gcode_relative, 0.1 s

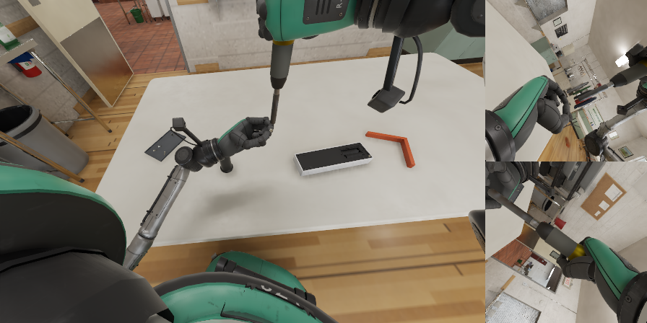R 462 102 432, 83 55 -10, -56 83 -8, 0, tips 36 65 102, 20 35 71, 5 34 70, -9 31 66, -22 30 63. L 410 63 235, -9 -96 27, -100 9 -1, 0, tips 18 -39 106, 19 -52 108, 7 -44 70, -10 -41 63, -21 -39 57. Base. Head 20 46. Camera 141 27 498, 53 24 -81, 34 -94 -5

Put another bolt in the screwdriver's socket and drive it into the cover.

T1 G91 G1 X-0.2 Y-0.2 Z-0.5 A0.0 B0.1 C-0.3 S0.0
